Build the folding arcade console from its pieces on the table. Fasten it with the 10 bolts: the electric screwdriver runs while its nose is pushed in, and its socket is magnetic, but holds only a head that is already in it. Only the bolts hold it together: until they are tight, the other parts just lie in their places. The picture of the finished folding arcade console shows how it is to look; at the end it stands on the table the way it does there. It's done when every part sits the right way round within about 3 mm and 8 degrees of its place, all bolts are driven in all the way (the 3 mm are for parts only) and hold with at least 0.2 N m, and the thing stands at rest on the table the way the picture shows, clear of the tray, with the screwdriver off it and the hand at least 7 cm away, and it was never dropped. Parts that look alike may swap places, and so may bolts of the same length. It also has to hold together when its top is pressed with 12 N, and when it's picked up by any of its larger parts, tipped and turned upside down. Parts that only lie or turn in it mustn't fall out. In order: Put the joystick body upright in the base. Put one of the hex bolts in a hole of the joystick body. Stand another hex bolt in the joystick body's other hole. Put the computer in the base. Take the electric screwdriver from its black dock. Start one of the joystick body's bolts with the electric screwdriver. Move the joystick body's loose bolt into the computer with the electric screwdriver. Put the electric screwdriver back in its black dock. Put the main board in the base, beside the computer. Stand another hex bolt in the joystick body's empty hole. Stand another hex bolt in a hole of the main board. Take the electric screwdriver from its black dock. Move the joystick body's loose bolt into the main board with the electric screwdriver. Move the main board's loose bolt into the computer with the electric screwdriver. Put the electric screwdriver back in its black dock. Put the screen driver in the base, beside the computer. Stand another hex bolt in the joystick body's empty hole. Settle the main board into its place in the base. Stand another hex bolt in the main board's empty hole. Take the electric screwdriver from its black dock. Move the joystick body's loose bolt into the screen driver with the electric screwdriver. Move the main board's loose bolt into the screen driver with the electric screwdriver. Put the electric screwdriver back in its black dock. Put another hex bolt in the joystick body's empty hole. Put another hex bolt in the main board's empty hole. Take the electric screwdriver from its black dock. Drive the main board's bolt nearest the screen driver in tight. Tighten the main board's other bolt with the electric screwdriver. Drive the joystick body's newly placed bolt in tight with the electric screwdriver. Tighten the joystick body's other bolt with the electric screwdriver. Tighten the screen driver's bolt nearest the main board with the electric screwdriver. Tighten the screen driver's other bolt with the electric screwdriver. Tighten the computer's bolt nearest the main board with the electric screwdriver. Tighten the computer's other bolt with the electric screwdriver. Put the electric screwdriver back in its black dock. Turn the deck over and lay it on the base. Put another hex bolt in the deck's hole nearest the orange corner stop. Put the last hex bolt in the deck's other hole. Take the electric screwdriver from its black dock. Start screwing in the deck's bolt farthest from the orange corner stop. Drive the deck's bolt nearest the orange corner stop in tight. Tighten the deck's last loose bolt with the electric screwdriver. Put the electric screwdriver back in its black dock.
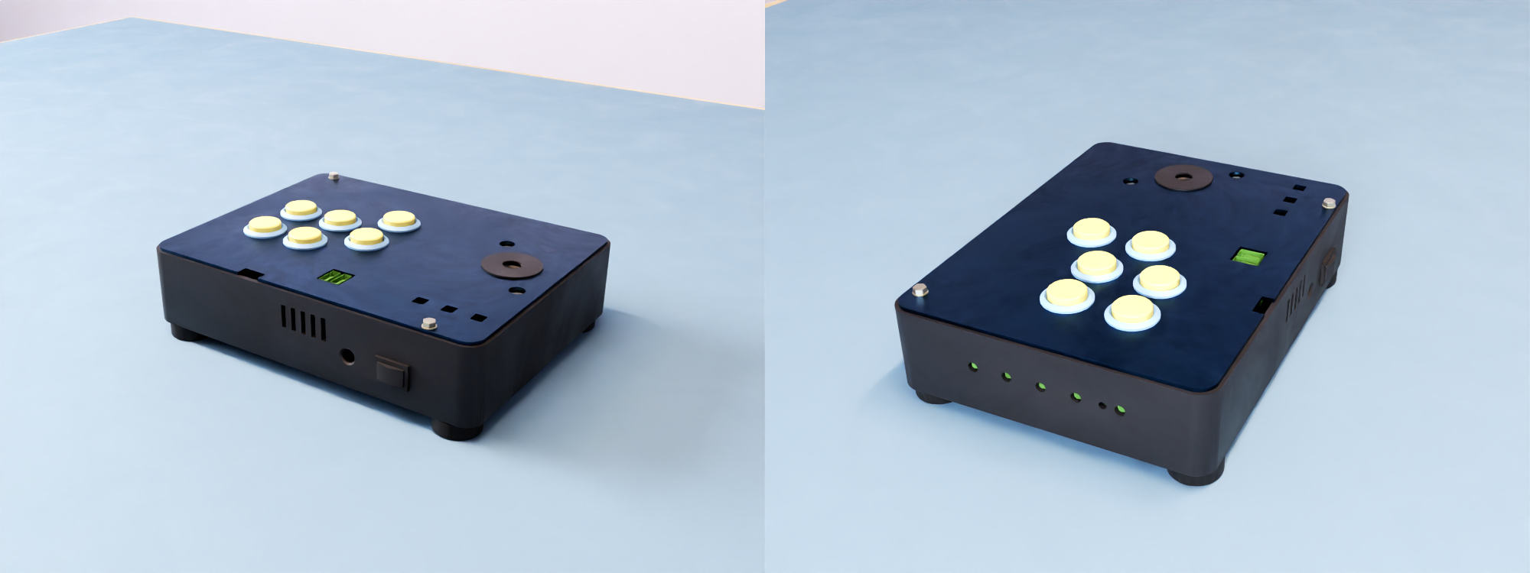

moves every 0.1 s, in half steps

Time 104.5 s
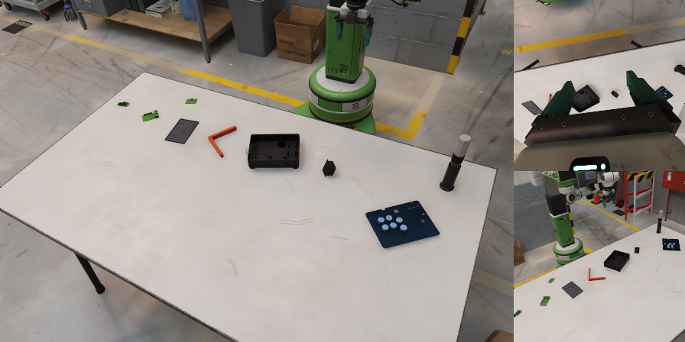C546 R572691587500600500587500451094e630668633

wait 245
R500498500
R500488500
R500470500e500472500
R500456500e501454502
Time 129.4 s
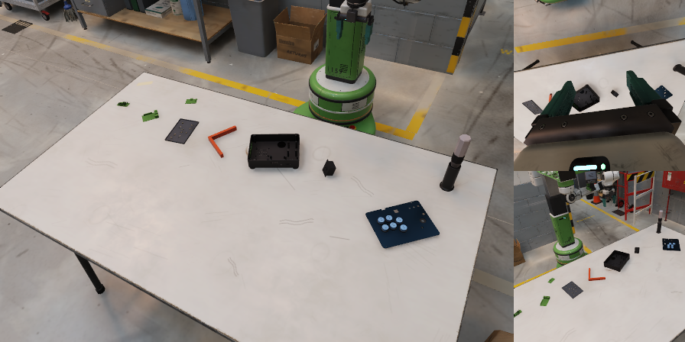C546 R572688587500600500587500451094e630666633

R500454500
R500462500e500462500
R498478501
hold
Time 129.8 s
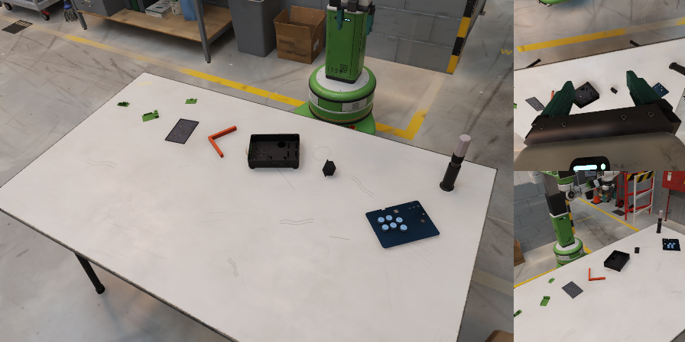C546 R572680587500600500587500451094e630657633

hold
hold
R501498502
hold
hold
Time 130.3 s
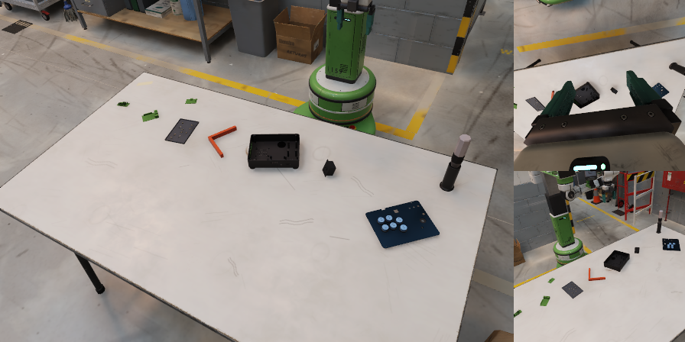C546 R572680587500600500587500451094e630658633

B502499500
B506497500
B512494500
B517491500
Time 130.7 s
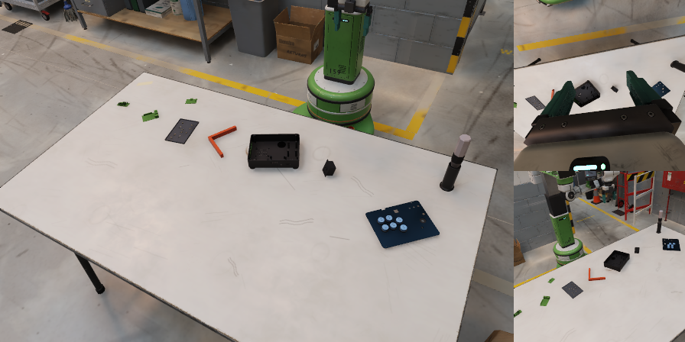C546 R569680585500600500587500451094e628658631

B522488500
B526486500
B531484500
B535481500
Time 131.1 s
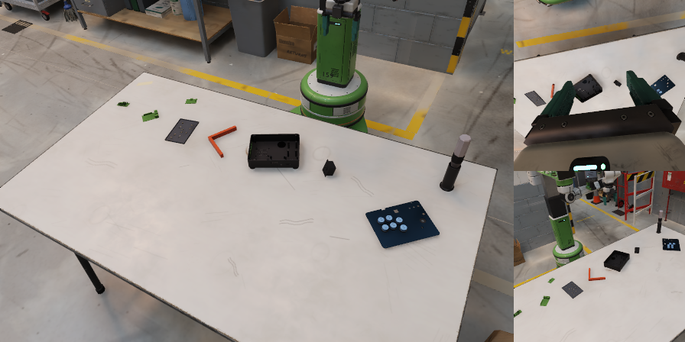C546 R557680577500600500587500451094e617658624

B537480500
B539479500
B541478500
B542478500
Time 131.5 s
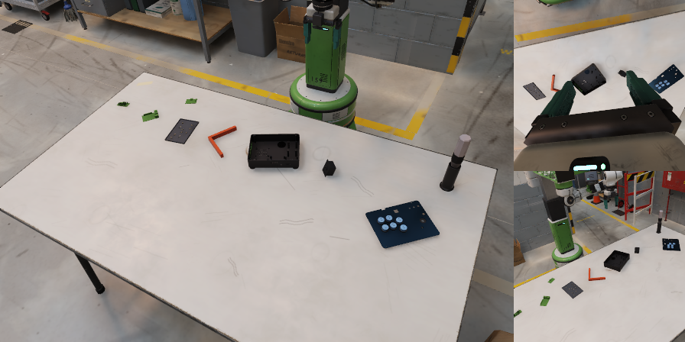C546 R540680566500600500587500451094e600658614

B542478500
B541478500
B539479500
B536481500
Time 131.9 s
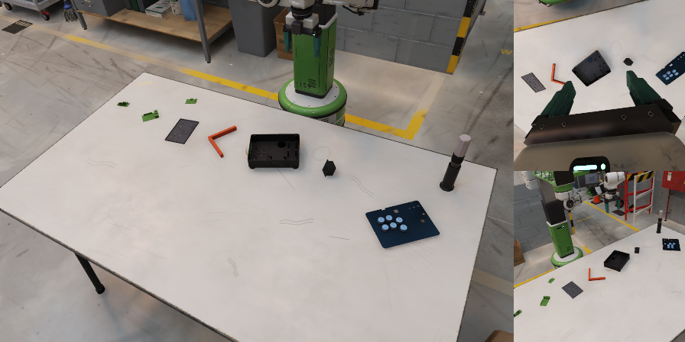C546 R523680555500600500587500451094e583658603

B533483499
B529484499
B525486500
B520489500
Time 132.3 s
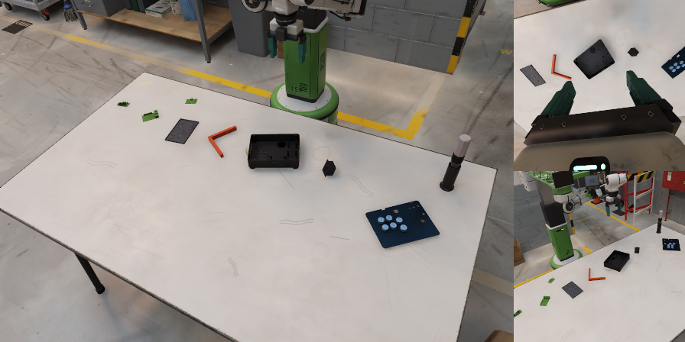C546 R511680548500600500587500451094e570658594

B515492500
B509495500
hold
hold
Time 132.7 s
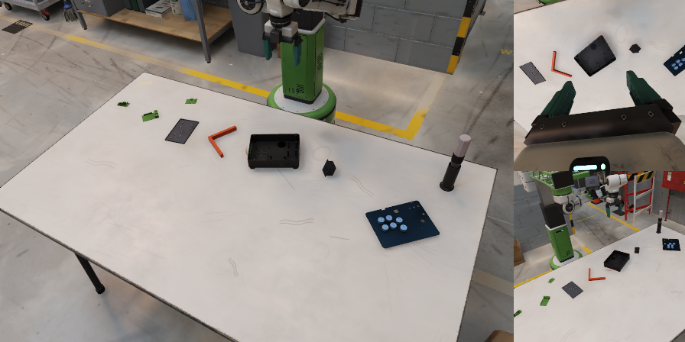C546 R508680546500600500587500451094e566658592

hold
hold
hold
hold
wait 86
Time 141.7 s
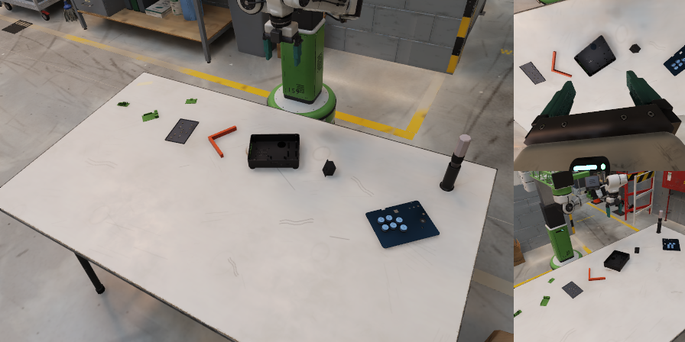C546 R508680546500600500587500451094e566658592

R496498500500502504500e502498504
R486498498503504514500e505494511
R472496494503508528500e509492518
R458494488504510543500e510500520
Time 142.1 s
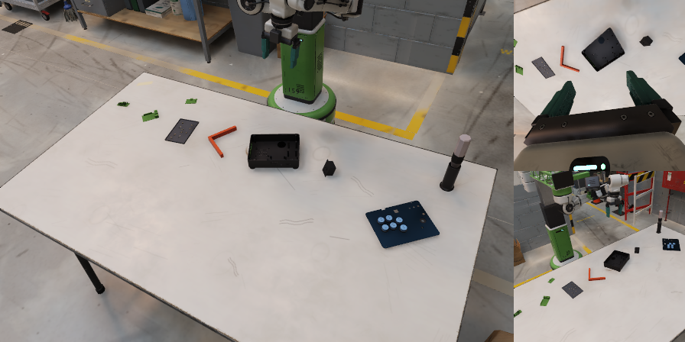C546 R503679545485599502584513447094e567657594

R451486482503512555500e507534510
R449484479503514563500
R450476476500516567500
R455472473496512567500e486596489
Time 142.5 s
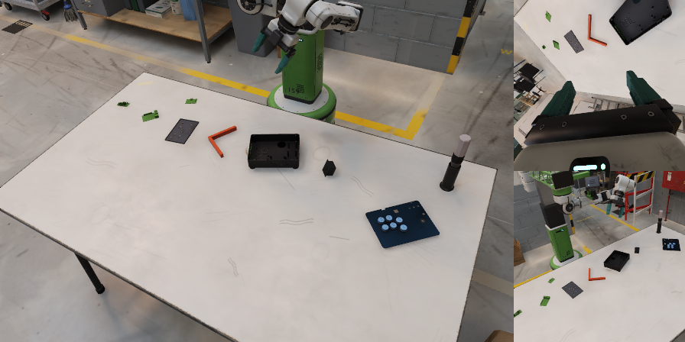C546 R493675540443582507563549440094e566670593

R460468469493508566500
R465464466493506566500
R471460461491502567500e464594491
R478458457490496568500
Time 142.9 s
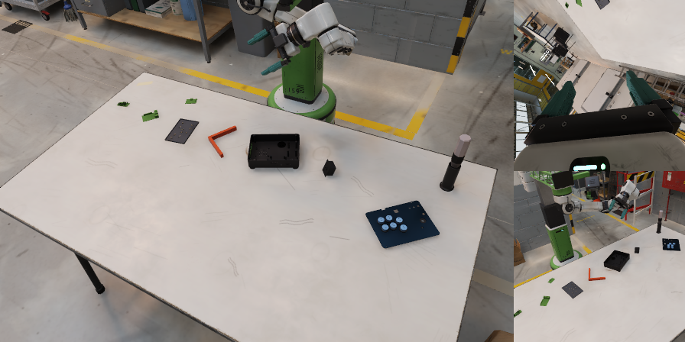C546 R486667532411546505532569435094e561689591

R488456450491492567500
R496454444491488567500e451584491
R508452436493482566500
R518454430494478564500
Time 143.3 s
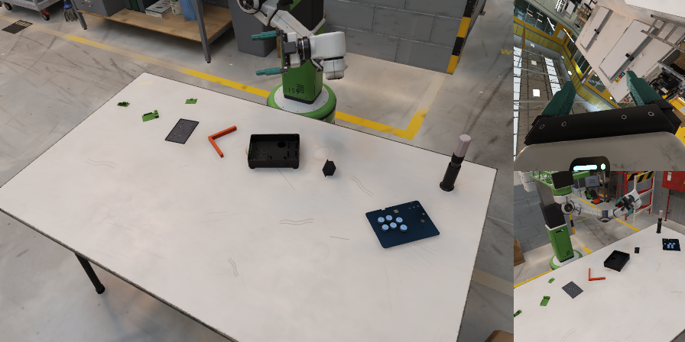C546 R487658520400499494503573432094e550707589

R528458423495474561500
R537462418499470559500e447556493
R546470414501468555500
R553476415503466550500
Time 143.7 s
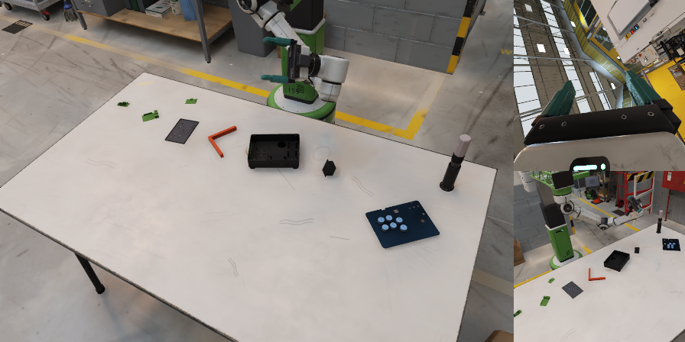C546 R495650502413459474488571430094e539719587

R558482419507464546500
R561486422508464543500
R564494423509464540500
R566502426513464538500
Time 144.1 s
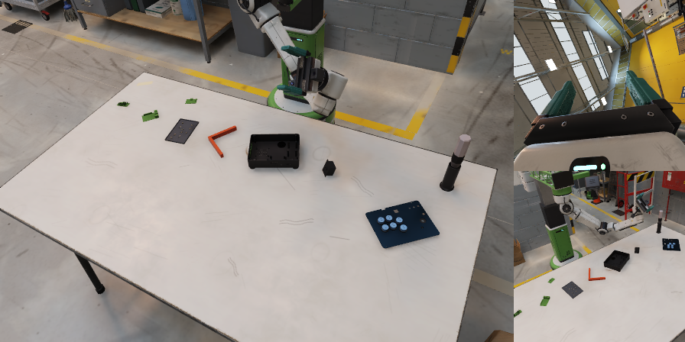C546 R509649485438438451484571431094e528725584

R569506429515464537500e444522488
R570510431515464535500
R570514435517462534500e445514481
R575520440520462535500
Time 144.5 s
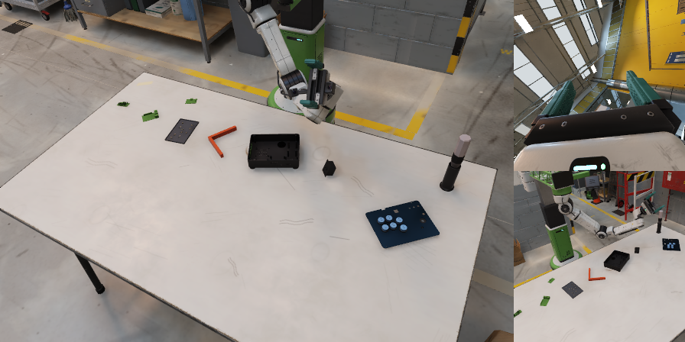C546 R524652471471434431483574436094e518729581

R576524441520464535500e444506477
R580526446520464535500
R579534453523462536500
R579536462525462537500
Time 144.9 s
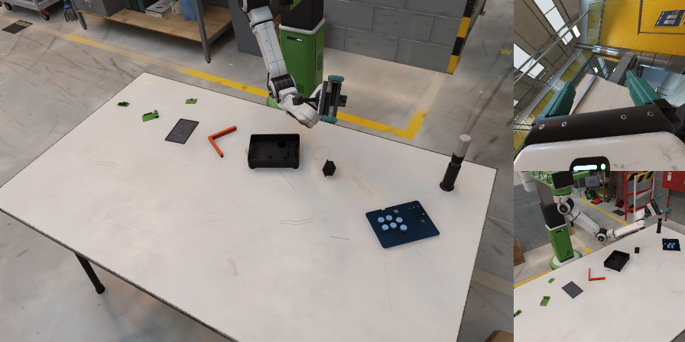C546 R541659460507443418479579443094e507729576

R579542469528462537500
R581548474529462539500
R577556483529460544500
R567564495531460547500
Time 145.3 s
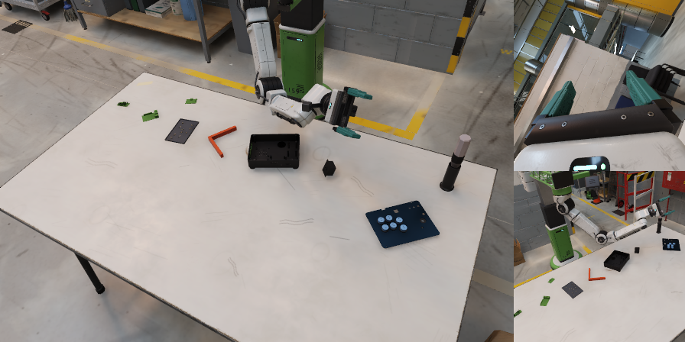C546 R558672455544469416469583453094e494725569

R554568504532462549500e437464465
R547570517531464552500
R532568528527464554500
R519566537525464554500e452458468
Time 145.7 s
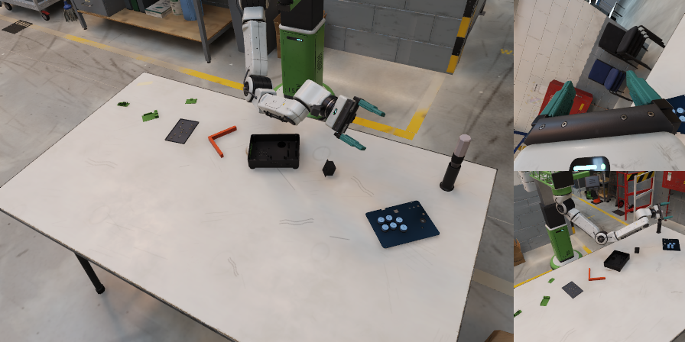C546 R566688459569508428450577461094e484719563

R507564544524466555500
R491564549522468556500
R481562555520468557500
R471558557518466558500
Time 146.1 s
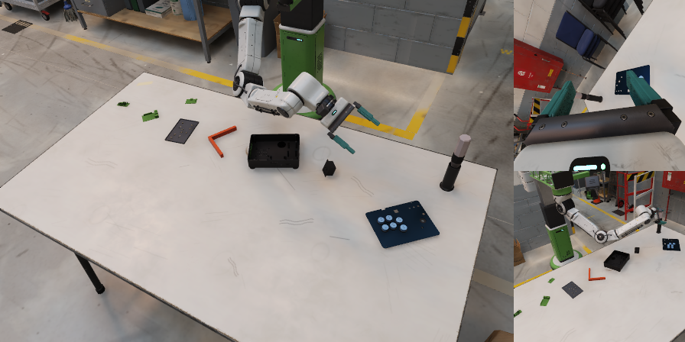C546 R564703469571547448431558458094e475711558

R461552560515466560500
R452550565513464561500
R448546565512462559500
R444542562511462557500
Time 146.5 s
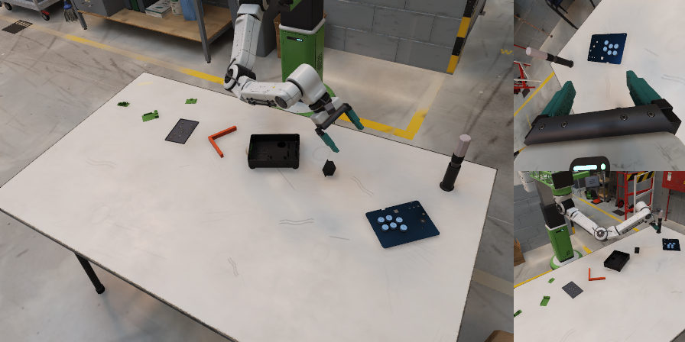C546 R553714482554579470424531443094e469702554

R455530548508468543500
R476510523505482522500
hold
R502496504
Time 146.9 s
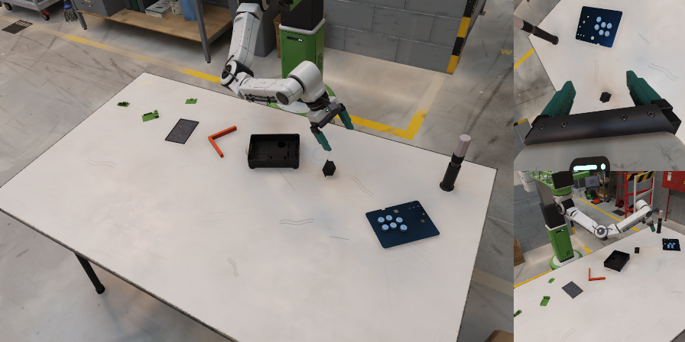C546 R549717487544587478427522436094e467697552

hold
hold
R500498500
R484510517501486515500
R461528542502468535500
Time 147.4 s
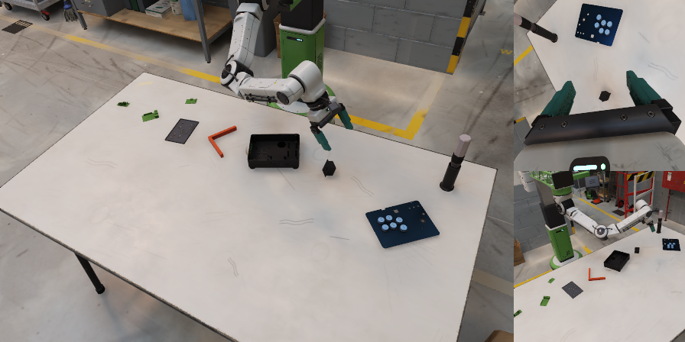C546 R547718488542589480428519433094e467696552

R448538553504456543500
R450540552505450545500
R459544548505446540500
R468548548505442536500
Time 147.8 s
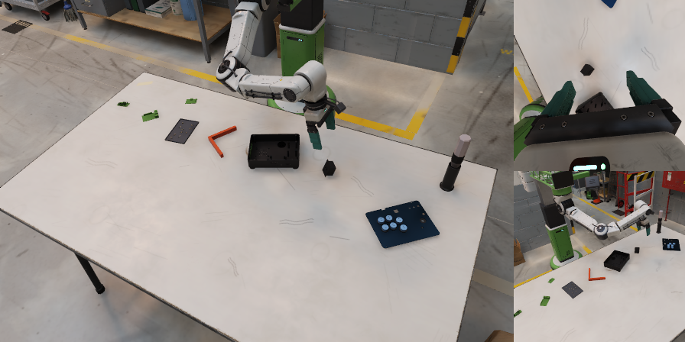C546 R538727499517598493454501411094e464692551

R477554543506440529500e505506502
R490558539505436522500
R502558535503440514500
R510554529502446508500
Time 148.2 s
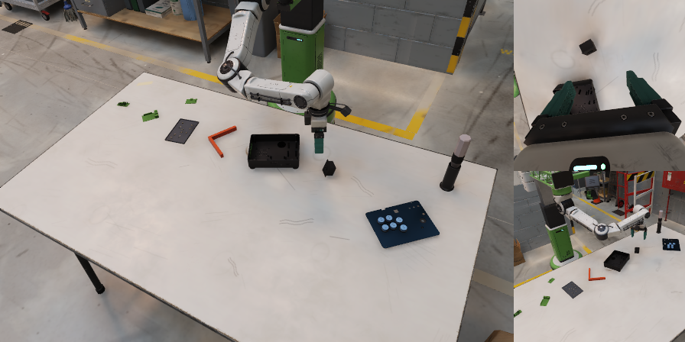C546 R535739508502600499497499400094e465694552

R512542519502460504500
R511528512501474502500
R507512505500486500500
R504504503
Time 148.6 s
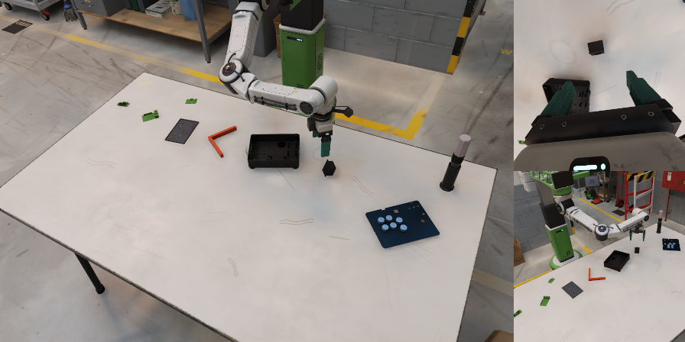C546 R537746510500600500520500402094e466696552

hold
hold
hold
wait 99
R500502500501500497466
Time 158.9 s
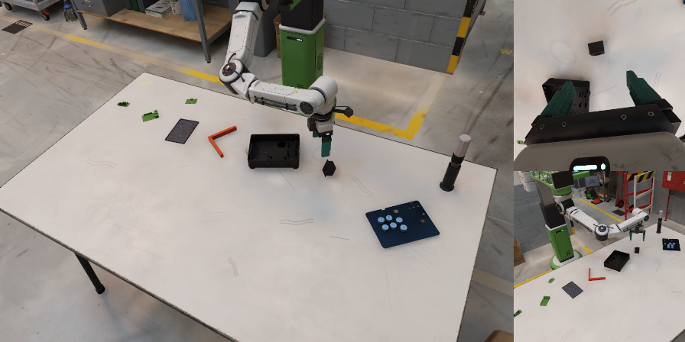C546 R537746511500600500520500402094e466696552

R498510501502500490500
R498520501503500483500
R501534502504500473500
R503544501506500463500
